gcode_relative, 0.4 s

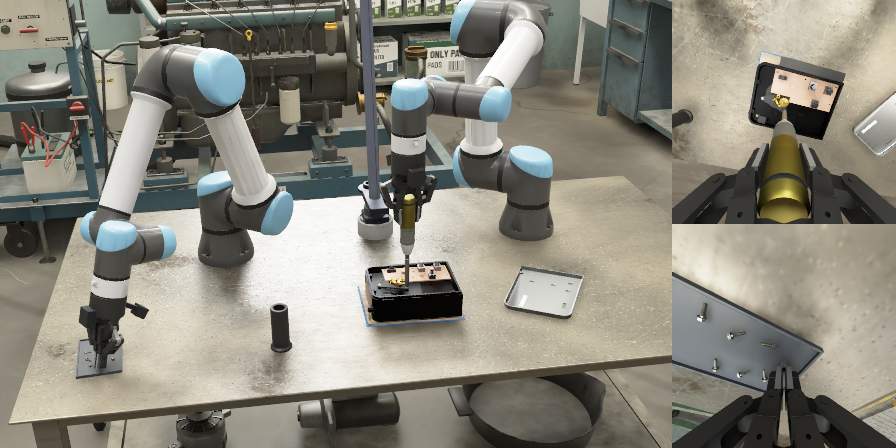R 555 -694 30, 16 -23 -96, 82 57 0, 2. L 433 -3 257, 0 0 -100, -21 98 -1, 37. Camera 2127 -376 1045, -90 11 -43, 14 99 -3

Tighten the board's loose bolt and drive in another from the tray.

T1 G91 G1 X0.0 Y0.0 Z0.0 A0.0 B0.0 C0.0 S0.0
T2 G91 G1 X-0.7 Y0.2 Z-1.3 A0.0 B0.0 C0.0 S27.3
